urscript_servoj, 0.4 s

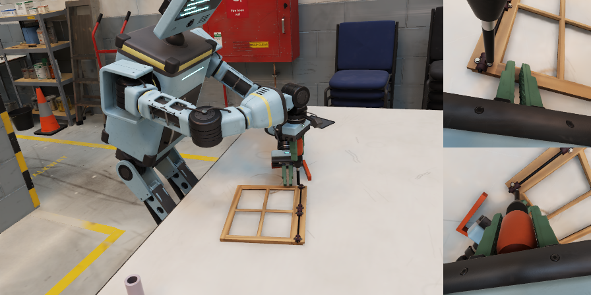R joints 102 20 -76 76 -105 96 66, 580 -107 143, 0 0 -100, -20 -98 0, 38. L joints 74 14 -72 78 -106 34 -29, 541 -106 26, 23 -80 -56, -96 -28 0, 8. Torso joints 420. Base. Camera 908 -1286 755, -42 81 -42, 91 41 -11
servoj([1.7832, 0.3479, -1.3291, 1.3323, -1.8253, 1.6754, 1.1476]) # right
rq_move(167) # right
servoj([1.2865, 0.2499, -1.2539, 1.3552, -1.8553, 0.5882, -0.5092]) # left
rq_move(236) # left
set_torso([0.420])
set_base([0.000, 0.000, 0.0000])

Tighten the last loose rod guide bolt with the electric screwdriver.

servoj([1.7790, 0.3435, -1.3322, 1.3205, -1.8296, 1.6678, 1.1406]) # right
rq_move(255) # right
servoj([1.2851, 0.2467, -1.2586, 1.3455, -1.8569, 0.5933, -0.5085]) # left
rq_move(234) # left
